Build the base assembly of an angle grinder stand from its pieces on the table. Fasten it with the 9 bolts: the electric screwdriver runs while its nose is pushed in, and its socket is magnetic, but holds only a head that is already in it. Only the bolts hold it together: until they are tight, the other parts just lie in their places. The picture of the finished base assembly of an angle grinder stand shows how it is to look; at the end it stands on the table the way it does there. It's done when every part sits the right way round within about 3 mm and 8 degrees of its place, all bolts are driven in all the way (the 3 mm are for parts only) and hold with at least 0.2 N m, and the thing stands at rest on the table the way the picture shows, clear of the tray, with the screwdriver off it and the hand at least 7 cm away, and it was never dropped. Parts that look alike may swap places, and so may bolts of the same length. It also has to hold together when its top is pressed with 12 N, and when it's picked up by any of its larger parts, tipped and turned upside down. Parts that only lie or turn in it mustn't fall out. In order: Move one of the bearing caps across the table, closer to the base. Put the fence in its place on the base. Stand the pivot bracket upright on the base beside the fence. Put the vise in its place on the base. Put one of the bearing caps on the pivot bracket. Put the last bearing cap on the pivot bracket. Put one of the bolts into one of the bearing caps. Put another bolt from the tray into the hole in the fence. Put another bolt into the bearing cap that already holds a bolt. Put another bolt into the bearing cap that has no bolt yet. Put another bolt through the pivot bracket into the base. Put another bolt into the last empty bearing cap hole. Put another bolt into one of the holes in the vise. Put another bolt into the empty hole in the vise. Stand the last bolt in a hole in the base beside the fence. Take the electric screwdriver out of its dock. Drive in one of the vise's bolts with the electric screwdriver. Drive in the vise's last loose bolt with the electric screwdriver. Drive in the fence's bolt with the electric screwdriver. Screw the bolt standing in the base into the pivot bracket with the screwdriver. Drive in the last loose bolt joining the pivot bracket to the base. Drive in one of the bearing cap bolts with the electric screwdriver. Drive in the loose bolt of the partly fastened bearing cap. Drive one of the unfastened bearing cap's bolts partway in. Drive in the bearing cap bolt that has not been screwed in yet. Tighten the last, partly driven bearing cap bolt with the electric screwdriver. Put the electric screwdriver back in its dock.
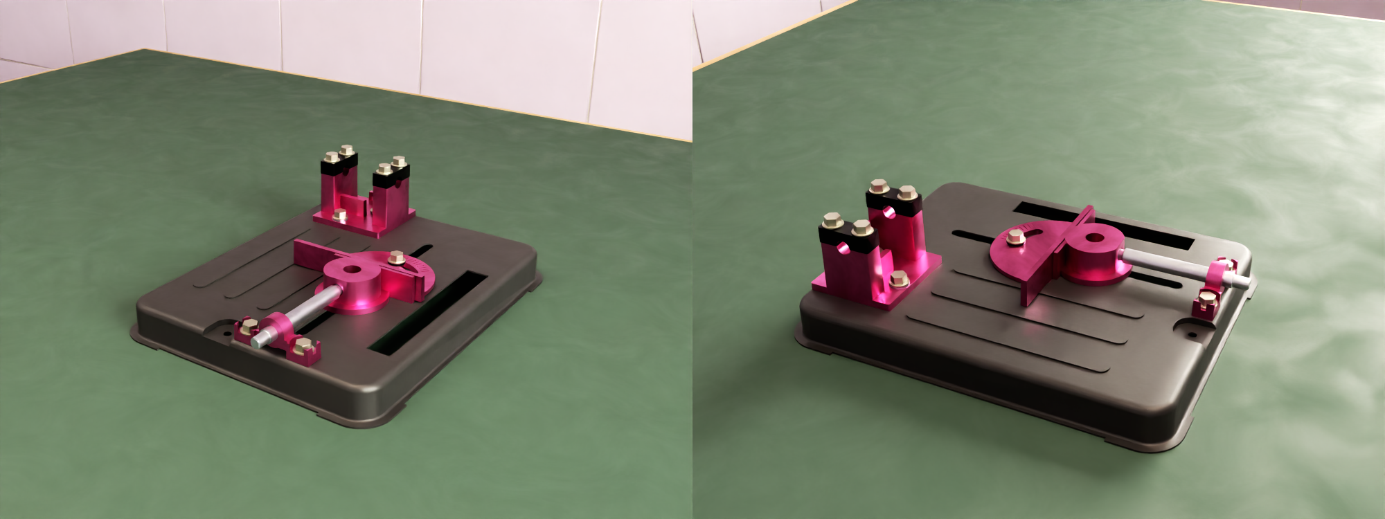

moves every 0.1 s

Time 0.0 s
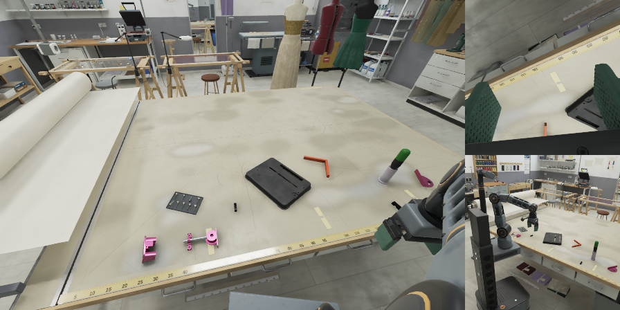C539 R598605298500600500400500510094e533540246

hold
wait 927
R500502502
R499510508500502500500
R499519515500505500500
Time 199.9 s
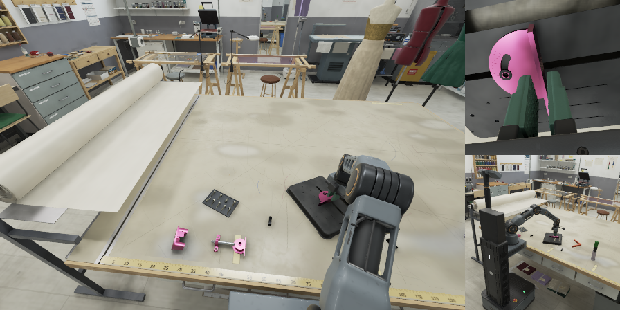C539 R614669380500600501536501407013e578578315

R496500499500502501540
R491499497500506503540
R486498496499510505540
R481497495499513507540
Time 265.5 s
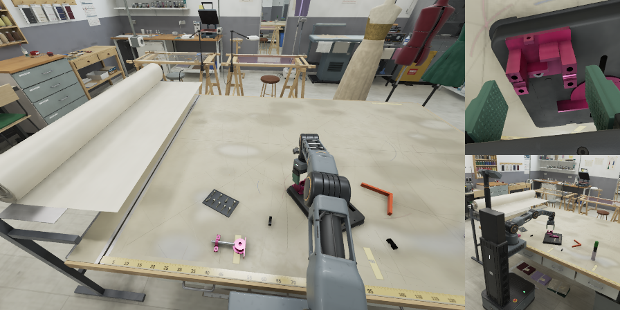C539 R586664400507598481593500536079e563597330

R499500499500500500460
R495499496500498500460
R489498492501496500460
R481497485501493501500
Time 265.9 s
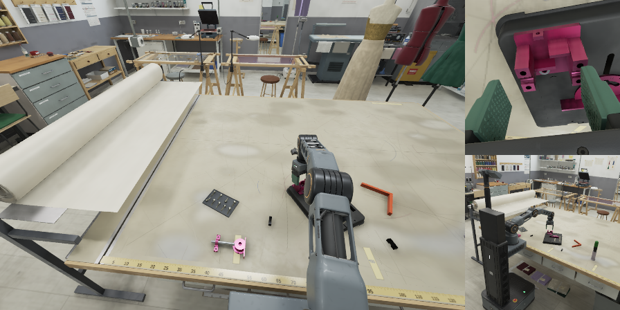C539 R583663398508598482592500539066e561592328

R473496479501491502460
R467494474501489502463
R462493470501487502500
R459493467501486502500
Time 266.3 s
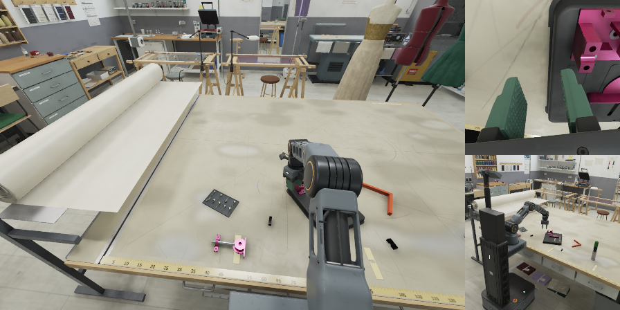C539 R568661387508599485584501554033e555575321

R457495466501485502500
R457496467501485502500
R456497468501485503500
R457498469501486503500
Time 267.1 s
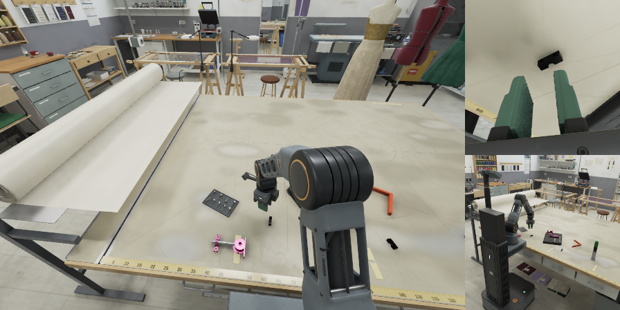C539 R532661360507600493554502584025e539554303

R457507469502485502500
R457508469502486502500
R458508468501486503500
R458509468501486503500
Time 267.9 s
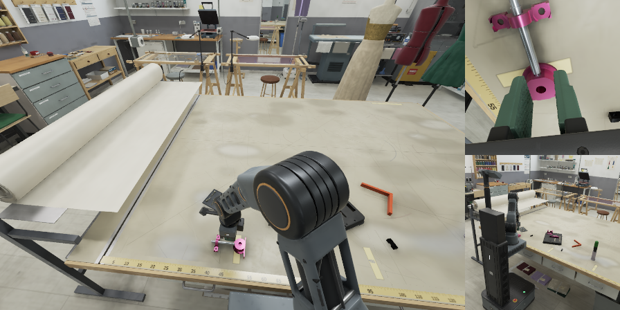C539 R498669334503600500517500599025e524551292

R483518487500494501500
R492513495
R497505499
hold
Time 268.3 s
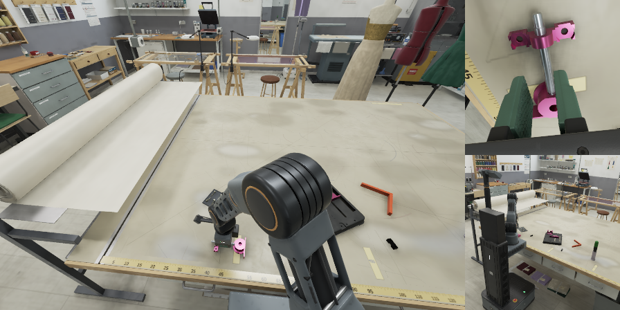C539 R495673332502600500513500599025e520553294

hold
hold
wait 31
R502505501
R504514503
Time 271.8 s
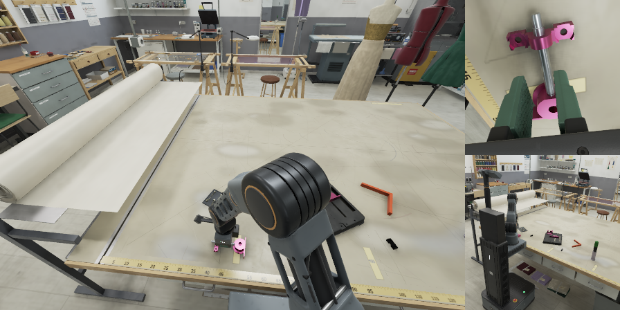C539 R495674332502600500513500599025e519553294

R504519504
R502518502500501500500
R501515500
R501511500
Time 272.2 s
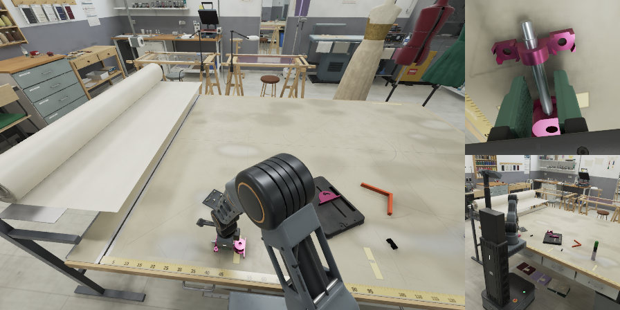C539 R496682333502600500514500599025e517557299

R501506500
hold
hold
R500500500
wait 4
R500500500500500500481
hold
hold
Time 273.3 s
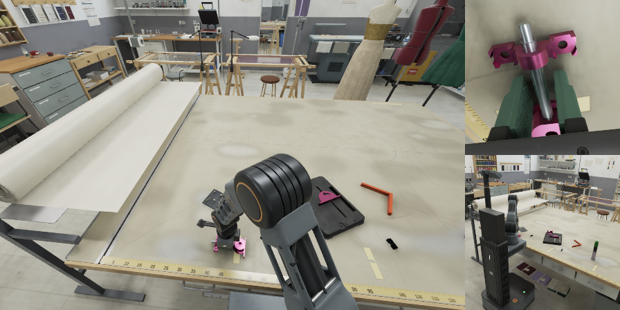C539 R496683333502600500514500599025e517558300

hold
hold
hold
hold
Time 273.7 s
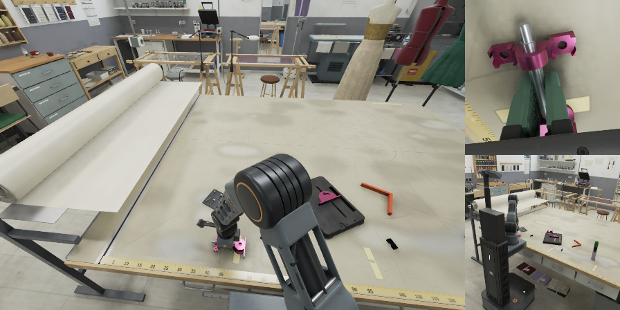C539 R496683333502600500514500599010e517558300

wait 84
R500494500
R501488500500499500500
R510483500500495500500
R522482498500489500500
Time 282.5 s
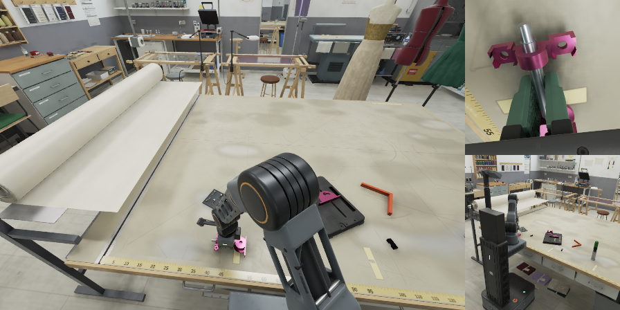C539 R497680333502600500513500599010e519556298

R531484497500484500500
R536486495500482500500
R538489496500481500500
R539490496500481500500
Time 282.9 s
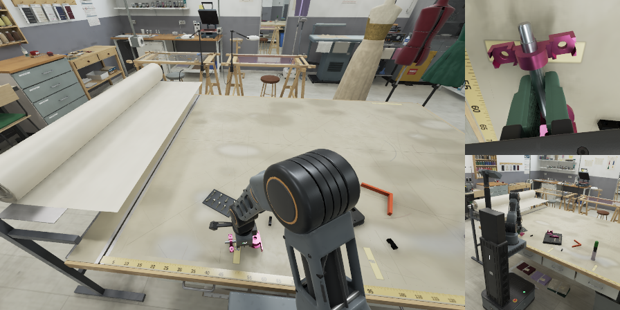C539 R512673332501600501486499599010e528550293

R538491495499482499500
R538492495499482499500
R539493496500481499500
R539494497500481500500
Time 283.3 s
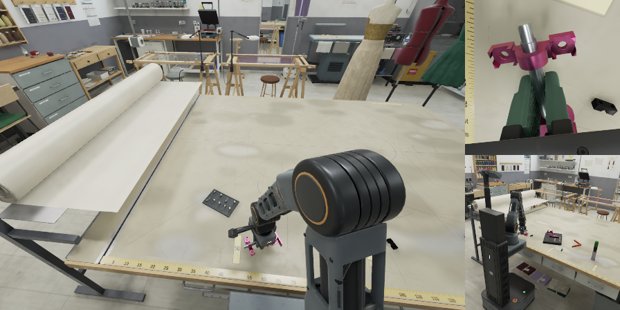C539 R528670330501600501460500592010e537546289

R539493499500481500500
R539493501500481499500
R538494503500481499500
R538496504500481499500
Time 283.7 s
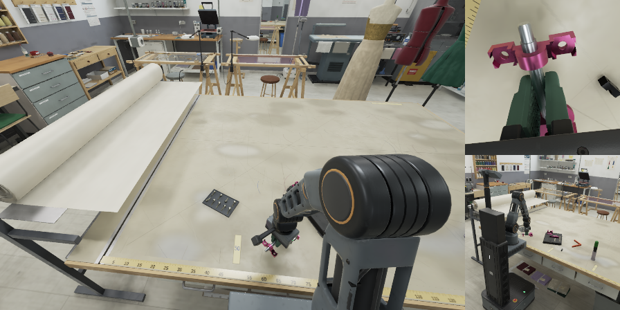C539 R544667330501600501437500577010e544544286

R539497506500481499500
R539497507500481499500
R540497510499481500500
R540498513499481500500
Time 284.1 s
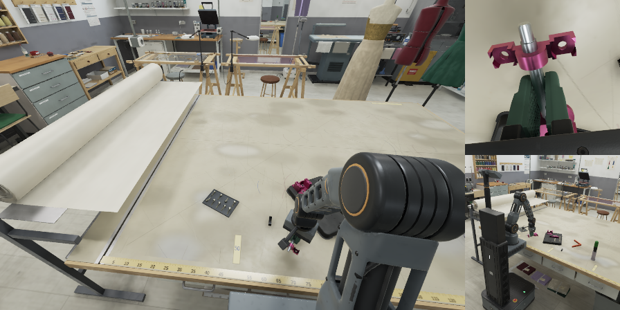C539 R558666332501600501420500560010e551545287

R541500516500481499500
R542500518501481499500
R543501519500481500500
R543501519500481500500
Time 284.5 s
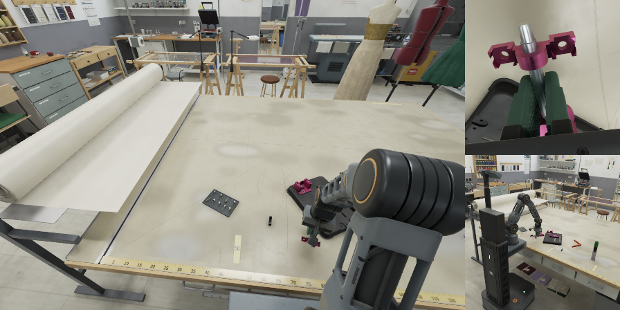C539 R578666339500600501405500532010e559549292

R543502520500481499500
R544503522500481499500
R544505524500481500500
R542505524500482500500
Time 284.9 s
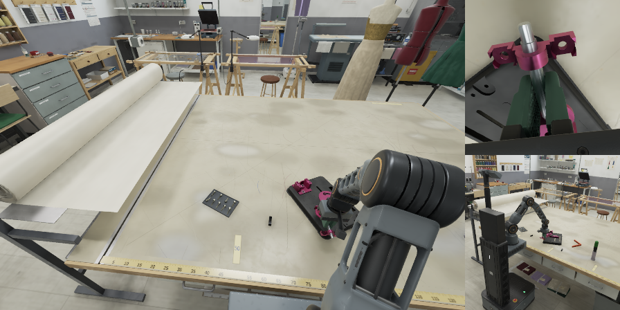C539 R596668348500600500400500505010e568555298

R542504525500481499500
R543504525501481499500
R542505525501481500500
R538506523500483500500
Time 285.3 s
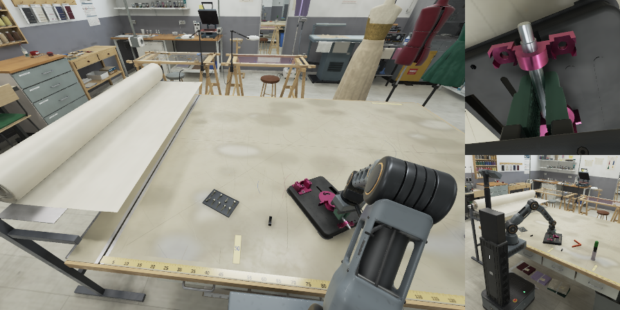C539 R613670358499600500402500478010e577565304

R528510518500487500500
R517514511500491499500
R508510505
R503504502
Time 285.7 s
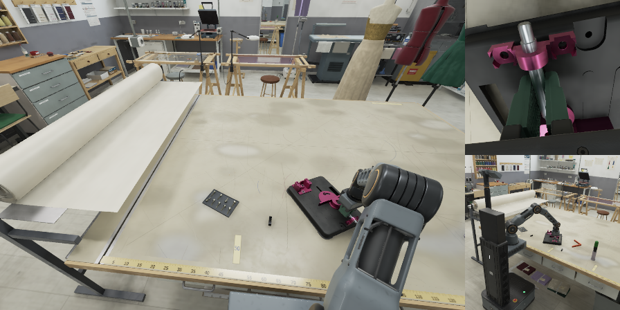C539 R622675363500600499407500464010e582573309

R500500500501500500500
hold
R500499500
hold
hold
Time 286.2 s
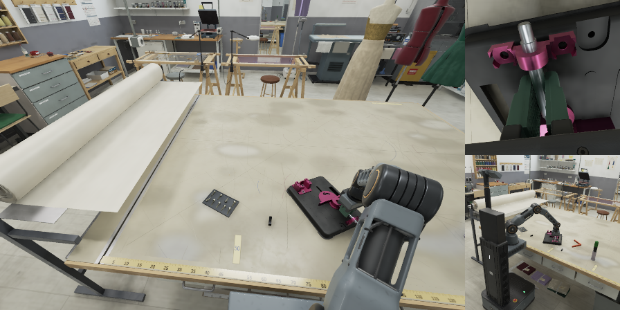C539 R622675363500600500407500464010e583573309

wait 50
R500500500
R500501499
R500503499
R499504500
R499503501
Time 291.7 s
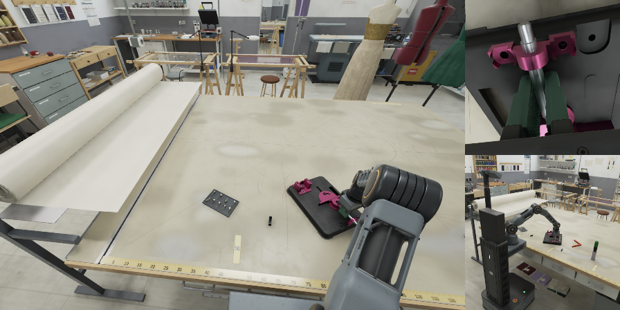C539 R622676363500600500407500464010e583573309

R498501502
R498502501
R498502500
R498501499
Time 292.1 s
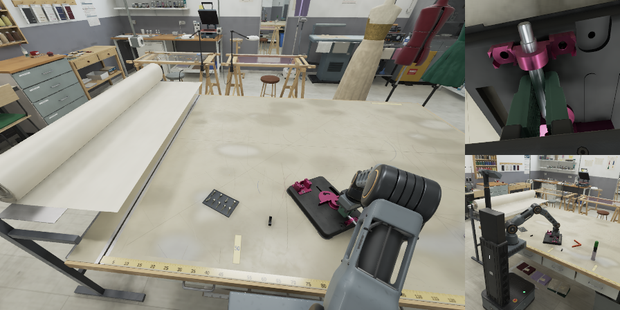C539 R621676364500600501407501464010e583573309

R497501499
R498501499
R500501500
hold
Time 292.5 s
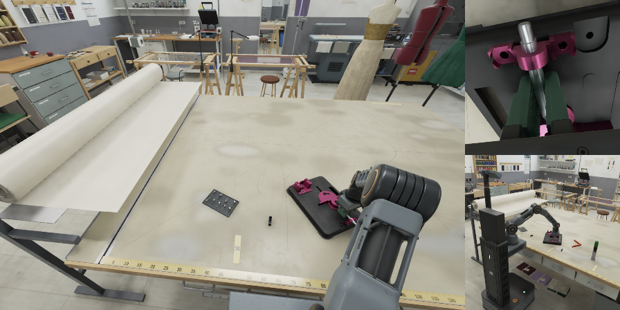C539 R621676364500600501406501465010e583573309

hold
hold
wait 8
R500500500500499500515
R500500500500499500510
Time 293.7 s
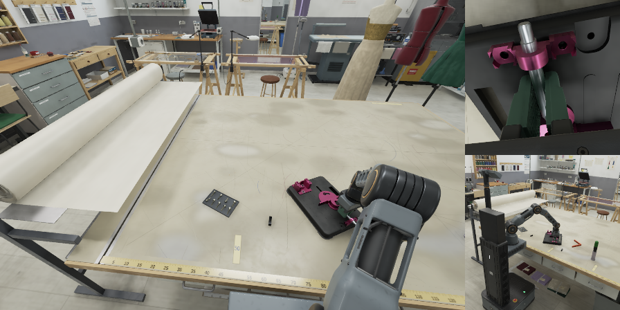C539 R621677364500600500407500464010e583574309

hold
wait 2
R500500500
hold
R500496500
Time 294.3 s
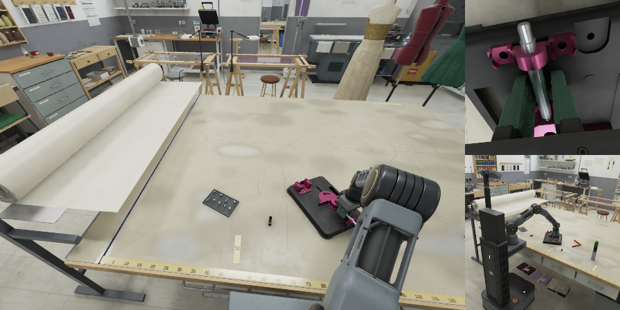C539 R621677364500600500407500464020e583574309

R500491499
R500487499
R500486499
R500489500
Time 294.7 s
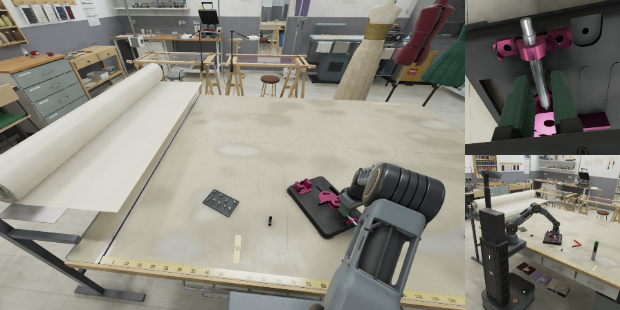C539 R621673363500600501407500464020e582571308

hold
hold
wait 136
R501499499500501500509
R505494496
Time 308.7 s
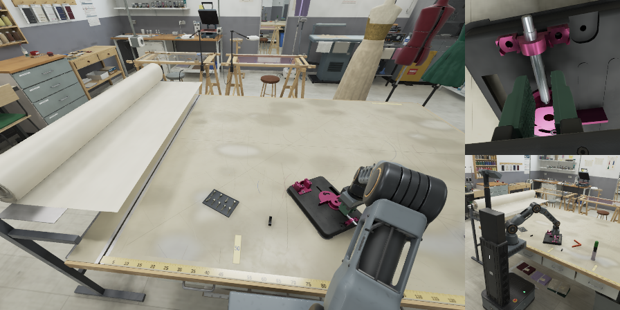C539 R621671363500600500407500464020e581570307

R511487491500502500500
R519478485500504500500
R524473481500505500500
R529472477500506500500
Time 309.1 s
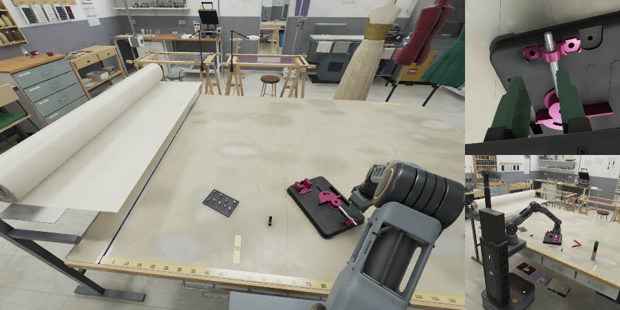C539 R628663358500600501405500469029e583566302

R532476474500506500500
R536485471500507500500
R537497470500507500500
R535511471499507500500
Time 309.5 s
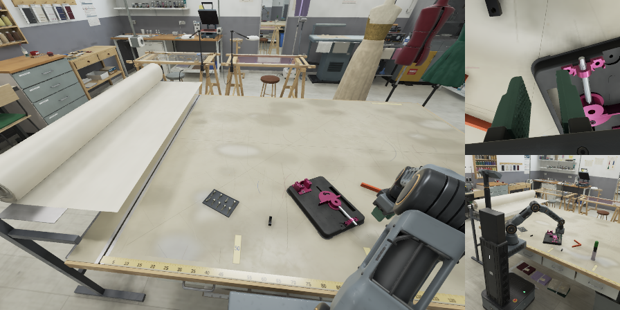C539 R643656346500600501402500478029e588565295

R531522474499507500500
R528530477499506500500
R525531480500505500500
R518529485500504500500
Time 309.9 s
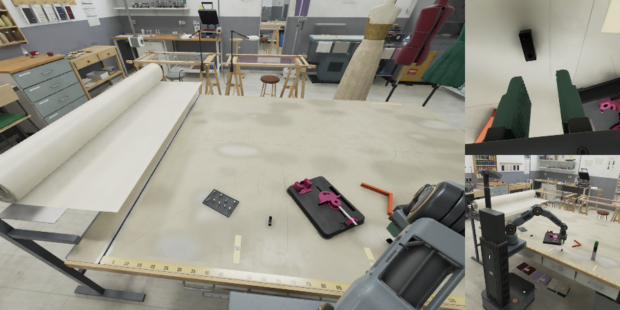C539 R654665337500600500401500486029e597572294

R509523492
R503514497
R501505499
hold
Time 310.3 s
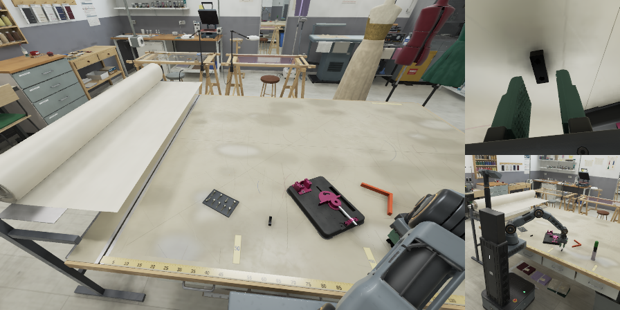C539 R657674333500600500401500489029e600576294

hold
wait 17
R501502500
R502509501
R503516501
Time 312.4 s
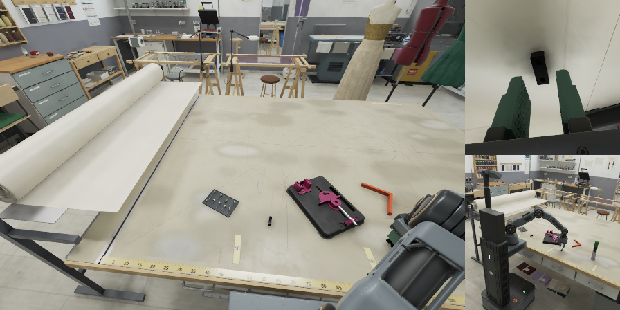C539 R658675334500600500401500489029e600577294

R502518501500500499500
R501517500
R500514500
R501511500
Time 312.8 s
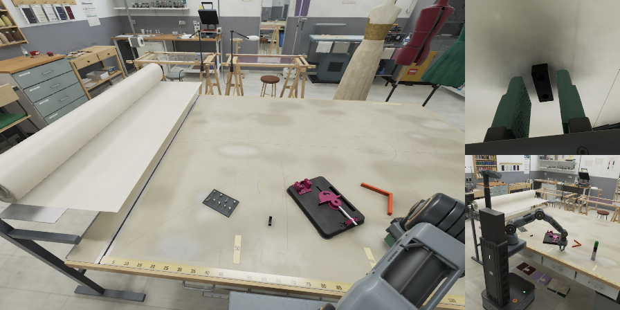C539 R658682334500600500401500489029e602581295

hold
hold
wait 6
R500500500500500500479
hold
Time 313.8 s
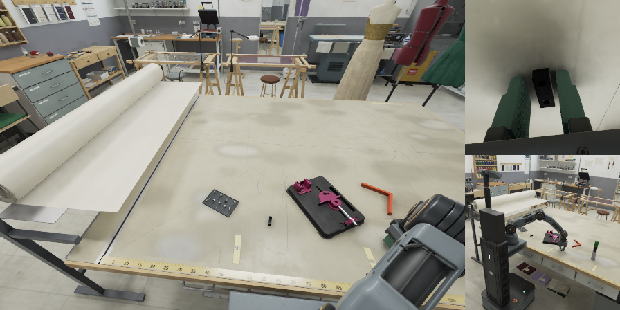C539 R658683334500600500401500489029e603582296

hold
hold
hold
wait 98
R500499500
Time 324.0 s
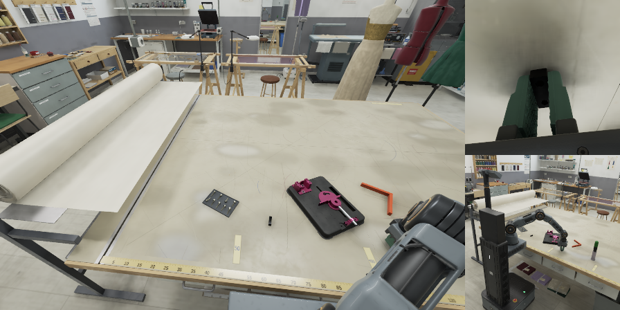C539 R658683334500600500401500489015e603582296

R500494500
R498488502
R491484509500499500500
R483483517500498500500
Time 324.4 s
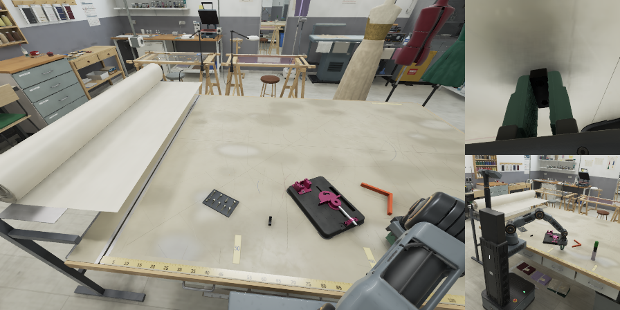C539 R657679335501600500401501488015e601579296

R473484527500497500500
R466485534500497500500
R463487537500496501500
R464489537500496501500
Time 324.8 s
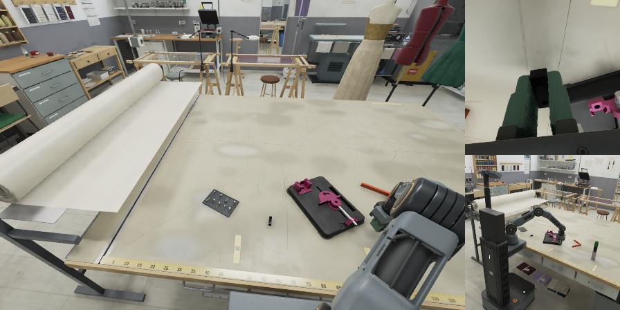C539 R644673348501600500401501483015e593574301

R466491537500496500500
R466491538500496500500
R465491537500496500500
R464491537500496501500
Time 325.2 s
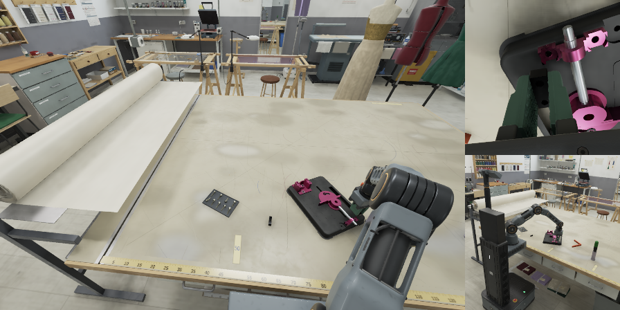C539 R630669364500600500402500478015e585574308

R464490537501496500500
R464490537501496500500
R465490536500496500500
R466490536500496501500
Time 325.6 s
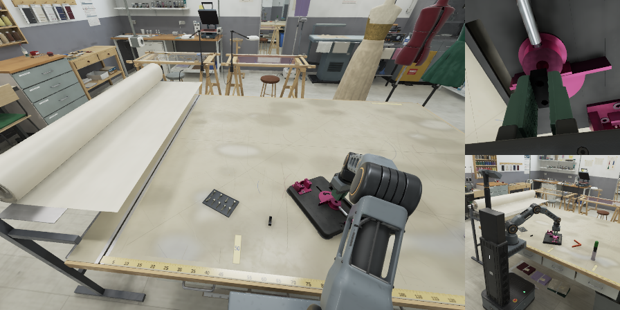C539 R615665379501600500404501472015e578576314

R465491537500496501500
R465492537500496500500
R465494536500497500500
R468496533501497500500
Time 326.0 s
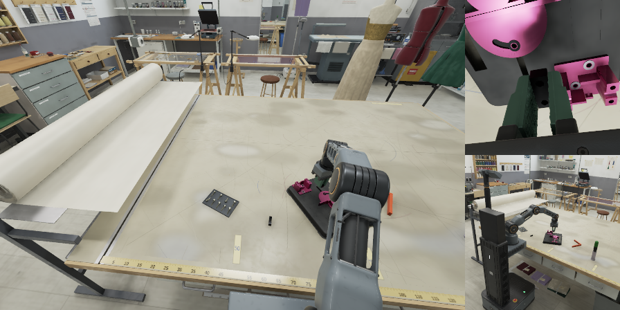C539 R600662395500600499406500467015e571582321

R476504524501497500500
R486510514
R494508506
hold
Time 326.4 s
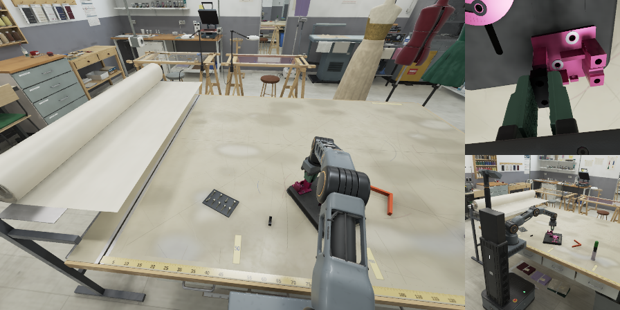C539 R593664402500600500406500465015e568588325

R500500500
hold
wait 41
R500501500
R500504500500500501500
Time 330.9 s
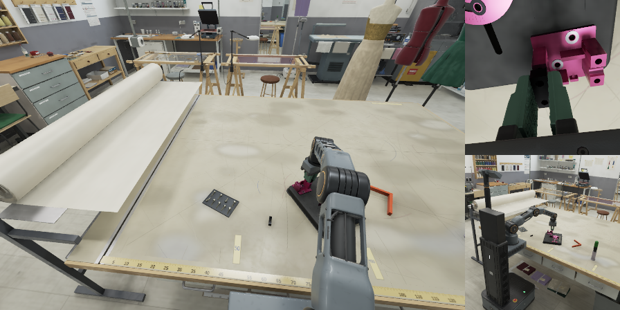C539 R593664402500600500406500465015e568588325

R500506500
R500505500
hold
hold
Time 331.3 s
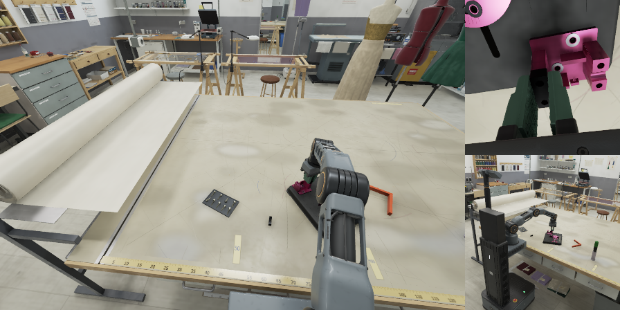C539 R593666402499600500406500465015e568589325

hold
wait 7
R500501501
hold
R500502500
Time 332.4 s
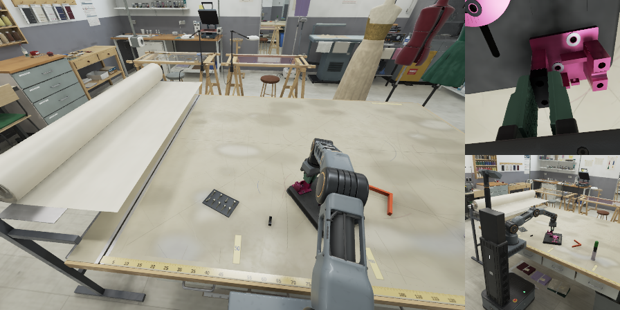C539 R593666402499600500406500465015e568590326

R500501500
hold
hold
hold
hold
hold
hold
hold
hold
hold
R500501499
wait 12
R500501500500500500514
R500501500500500500509
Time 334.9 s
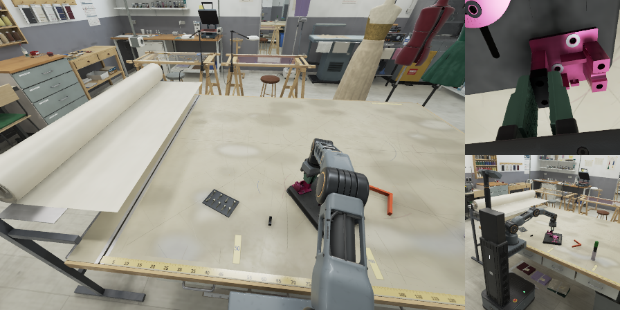C539 R593666402499600500406500465015e568589326

hold
hold
hold
hold
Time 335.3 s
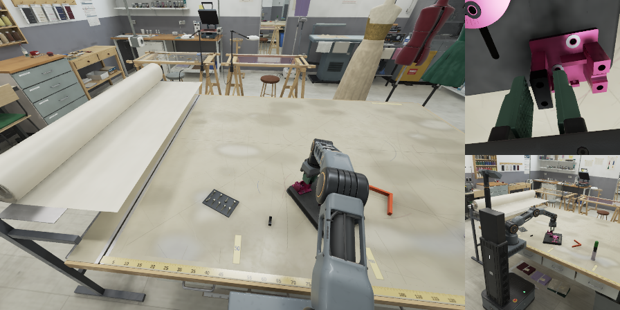C539 R593667402499600500406499465024e568589326

R500497500
R500493500
R500490500
R500489500
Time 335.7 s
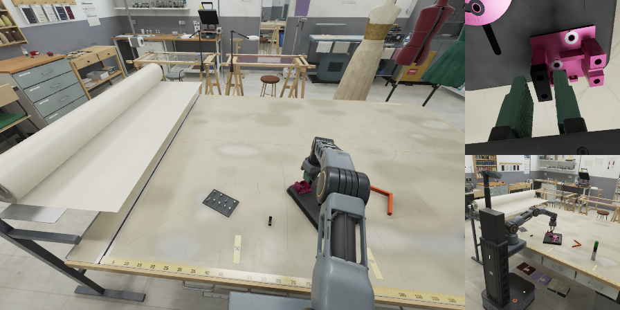C539 R593664402499600500406500465024e568588325

R500491500
R500495500
hold
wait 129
R500499500500499500529
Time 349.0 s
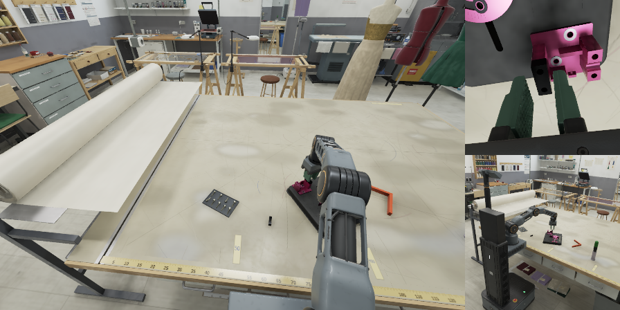C539 R593662402499600500406500465024e568587325

R495497496498498498500
R489495491496496495500
R481492486493493492500
R476490483491490490500
